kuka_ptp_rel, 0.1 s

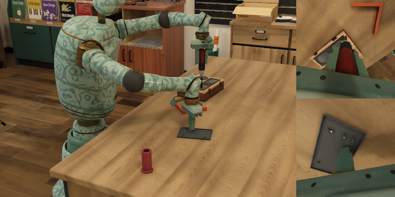R joints 93 46 -97 88 110 -90 40, 561 -275 23, 1 1 -100, -48 88 0, 0. L joints 112 16 -90 68 138 -119 13, 603 90 224, 0 1 -100, -98 -17 0, 31. Torso joints 229. Base. Camera 593 -1972 855, -12 92 -38, 99 12 -3

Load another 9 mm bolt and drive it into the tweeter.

R: PTP_REL {A1 -0.08, A2 0.36, A3 -0.03, A4 0.45, A5 -0.16, A6 0.12, A7 0.06}
L: PTP_REL {A1 -0.02, A2 -0.06, A3 -0.01, A4 -0.05, A5 -0.02, A6 0.01, A7 0.00}
L: GRIP(18.3)
